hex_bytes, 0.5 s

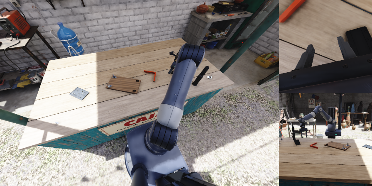R 297 608 677, -18 98 12, 55 0 84, 56. Base. Camera 1469, 0 82 57, 100 0 0

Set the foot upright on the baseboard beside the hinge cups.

7FB8068028008008007D17EB239801
